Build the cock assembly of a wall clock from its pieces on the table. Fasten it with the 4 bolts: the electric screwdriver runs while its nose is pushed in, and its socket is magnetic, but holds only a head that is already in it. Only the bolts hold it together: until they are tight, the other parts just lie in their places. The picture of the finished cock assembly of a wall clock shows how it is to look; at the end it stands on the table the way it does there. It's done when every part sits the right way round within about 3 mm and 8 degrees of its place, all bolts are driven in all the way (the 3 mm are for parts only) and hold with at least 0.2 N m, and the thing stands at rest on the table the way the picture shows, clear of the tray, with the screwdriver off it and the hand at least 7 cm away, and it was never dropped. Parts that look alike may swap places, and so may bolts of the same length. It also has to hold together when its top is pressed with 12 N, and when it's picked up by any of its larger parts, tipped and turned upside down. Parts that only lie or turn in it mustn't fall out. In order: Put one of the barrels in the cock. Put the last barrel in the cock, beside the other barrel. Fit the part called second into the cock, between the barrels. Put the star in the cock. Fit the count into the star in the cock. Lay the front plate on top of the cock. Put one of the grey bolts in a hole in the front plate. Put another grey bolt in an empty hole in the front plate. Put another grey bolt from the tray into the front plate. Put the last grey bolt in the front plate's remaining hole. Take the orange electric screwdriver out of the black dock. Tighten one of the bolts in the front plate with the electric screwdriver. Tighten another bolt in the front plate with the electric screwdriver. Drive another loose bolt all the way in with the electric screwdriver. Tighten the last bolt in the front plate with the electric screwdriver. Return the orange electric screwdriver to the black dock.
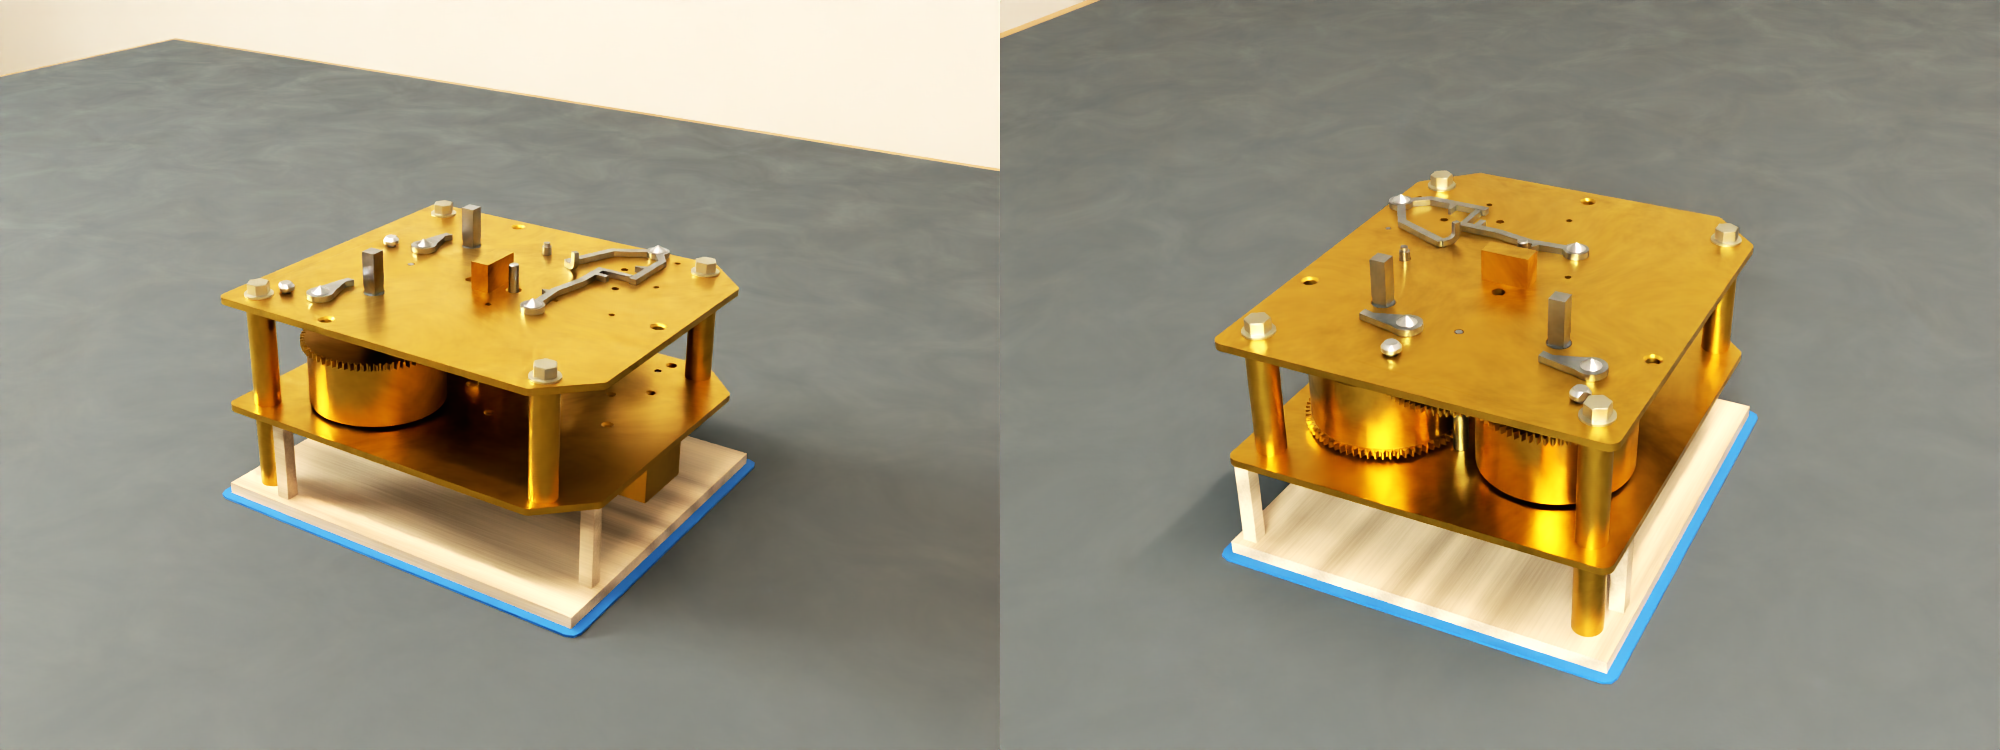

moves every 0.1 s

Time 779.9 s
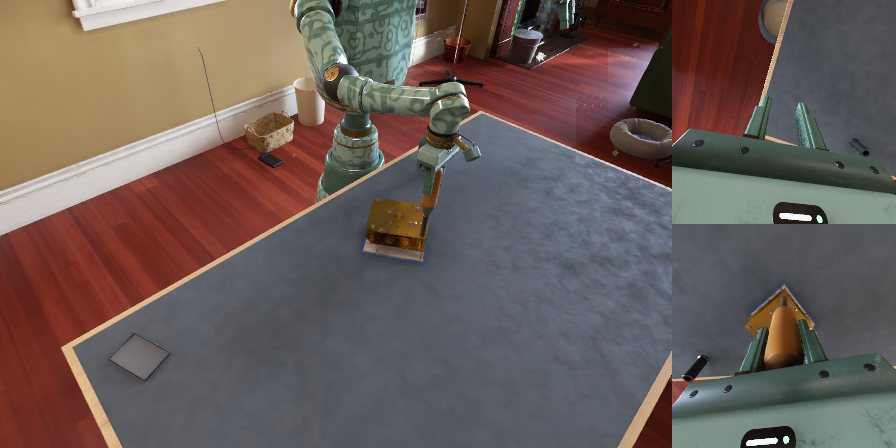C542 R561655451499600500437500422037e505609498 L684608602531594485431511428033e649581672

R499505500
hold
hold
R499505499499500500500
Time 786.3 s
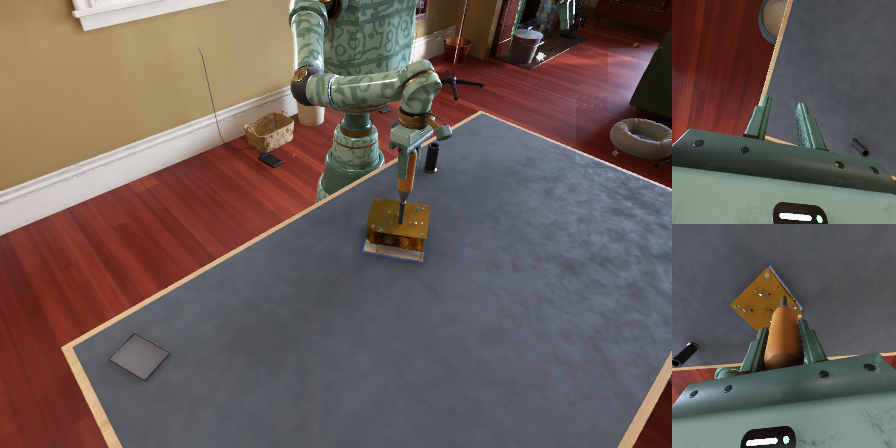C542 R543646456500600498437498422037e482610495 L684608601531594485431511428033e649581672

R455497514
R464499511
R474501507
R484504504
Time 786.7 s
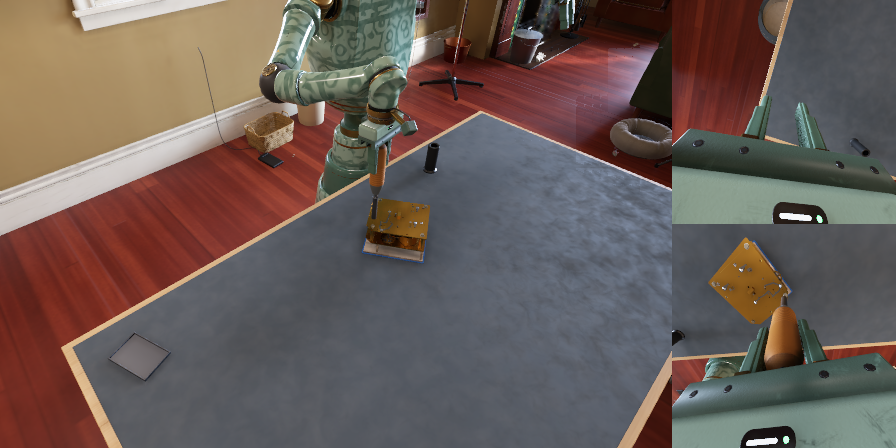C542 R527646460500600499437499422037e466609497 L684608601531594485431511428033e649581672

R492508502
R497507501
R499503500
hold
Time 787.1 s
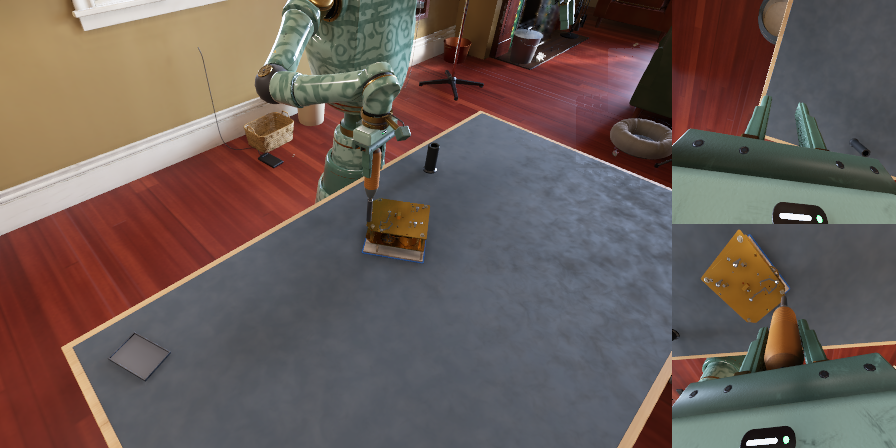C542 R525649461499600499437499422037e464610498 L684609601531594485431511428033e649581672

hold
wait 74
R502499499
R504500497
R504500497
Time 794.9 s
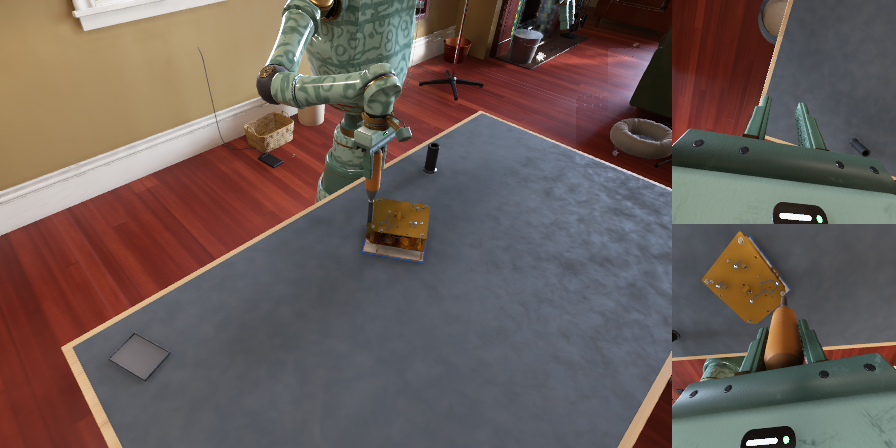C542 R526650460499600499437499422037e465610498 L684609601531594485431512428033e649581672

R503501497
R503502497
R503503498
R502502499
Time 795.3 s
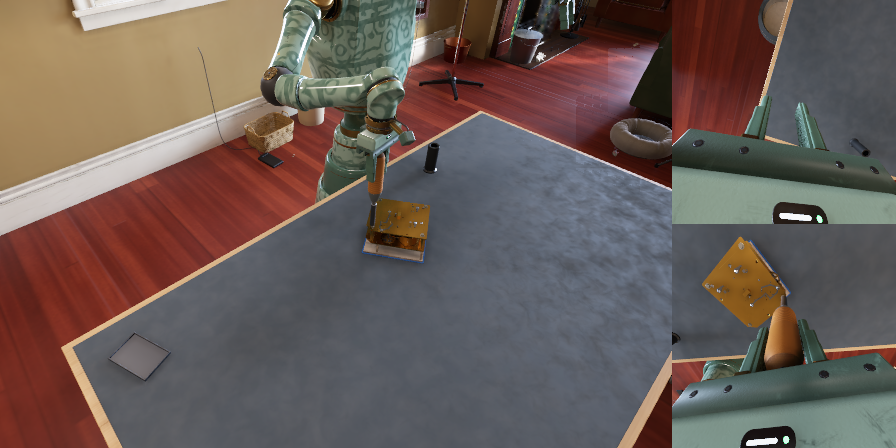C542 R528651458499600499437499422037e467611498 L684609601531594485431512428033e649581672

R500501500
R499501500
hold
R499501500
